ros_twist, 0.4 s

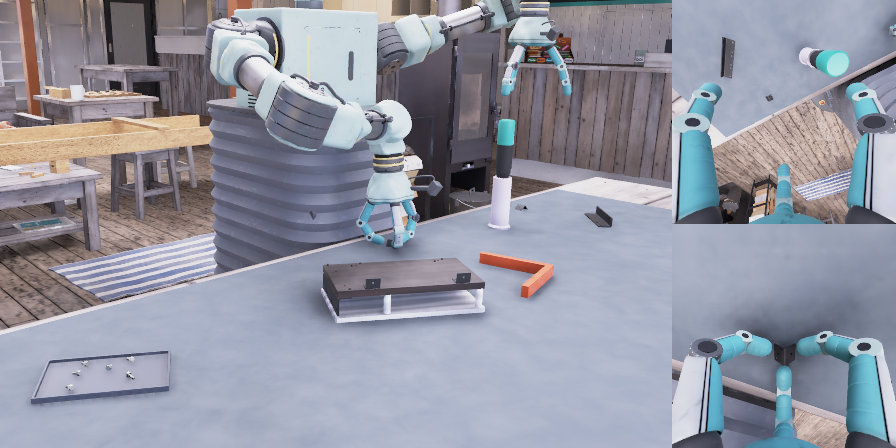R 331 -41 1, 8 4 -100, -7 -100 -4, 32, tips 0 -24 133, 21 12 133, -21 12 132. L 373 331 295, 0 0 -100, 0 -100 0, 142, tips 0 82 147, 71 -41 147, -71 -41 147. Base. Camera 1189 -981 389, -71 65 -26, 67 74 1

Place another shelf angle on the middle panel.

right_twist: {linear: {x: 0.000, y: 0.000, z: 0.000}, angular: {x: 0.00, y: 0.00, z: 0.00}}
right_gripper: {position: 0.021}
right_thumb: {thumb_x: 0.000, thumb_y: 0.006, thumb_z: 0.000}
right_index: {index_x: -0.007, index_y: -0.003, index_z: 0.000}
right_middle: {middle_x: 0.008, middle_y: -0.004, middle_z: 0.000}
left_twist: {linear: {x: 0.000, y: 0.000, z: 0.000}, angular: {x: 0.00, y: 0.00, z: 0.00}}
left_gripper: {position: 0.142}
left_thumb: {thumb_x: 0.000, thumb_y: 0.000, thumb_z: 0.000}
left_index: {index_x: 0.000, index_y: 0.000, index_z: 0.000}
left_middle: {middle_x: 0.000, middle_y: 0.000, middle_z: 0.000}
cmd_vel: {linear: {x: 0.000, y: 0.000}, angular: {z: 0.000}}
